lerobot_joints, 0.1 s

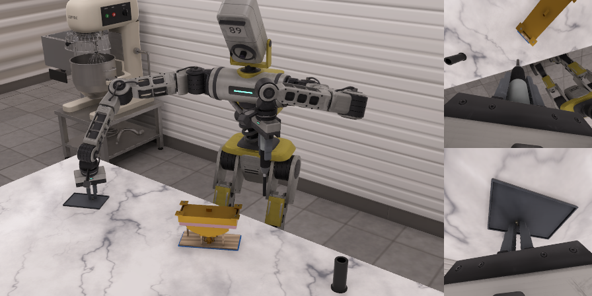R joints 86 58 -123 67 -86 68 -33, 423 -499 17, -19 -17 -97, 67 -74 0, 10. L joints 104 47 -84 102 -77 104 12, 430 201 317, 0 0 -100, -71 -71 0, 31. Torso joints 405. Base. Camera 1891 715 1031, -83 -38 -41, -41 91 -2
{"right_j1.pos": 86.1, "right_j2.pos": 58.3, "right_j3.pos": -122.9, "right_j4.pos": 67.0, "right_j5.pos": -85.6, "right_j6.pos": 68.1, "right_j7.pos": -33.0, "right_grip.pos": 9, "left_j1.pos": 103.8, "left_j2.pos": 46.7, "left_j3.pos": -83.7, "left_j4.pos": 101.9, "left_j5.pos": -77.0, "left_j6.pos": 103.5, "left_j7.pos": 12.2, "left_grip.pos": 28, "t1.pos": 404.7, "forward.pos": 0.0, "left.pos": 0.0, "turn_left.pos": 0.0}

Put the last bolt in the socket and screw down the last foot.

{"right_j1.pos": 85.9, "right_j2.pos": 63.6, "right_j3.pos": -120.9, "right_j4.pos": 70.7, "right_j5.pos": -84.3, "right_j6.pos": 62.9, "right_j7.pos": -35.5, "right_grip.pos": 9, "left_j1.pos": 103.9, "left_j2.pos": 46.7, "left_j3.pos": -83.6, "left_j4.pos": 101.9, "left_j5.pos": -77.0, "left_j6.pos": 103.6, "left_j7.pos": 12.2, "left_grip.pos": 19, "t1.pos": 404.7, "forward.pos": 0.0, "left.pos": -0.1, "turn_left.pos": 0.0}
